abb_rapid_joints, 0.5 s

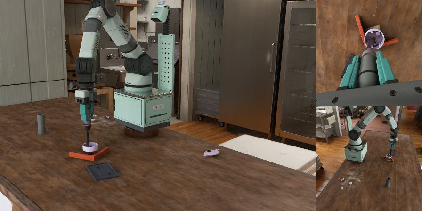R joints -3 36 22 112 -22 36 -71, 419 125 191, 0 0 -100, -94 -35 0, 31. Camera 1214 1442 597, -66 -71 -23, -74 68 1
MoveAbsJ [-3.3,35.9,21.9,112.2,-22.1,36.0,-71.2], vmax, fine, tool0;
g_MoveTo 31.0;

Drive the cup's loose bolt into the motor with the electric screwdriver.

MoveAbsJ [-2.3,36.8,23.0,112.6,-24.3,35.1,-69.4], vmax, fine, tool0;
g_MoveTo 0.0;
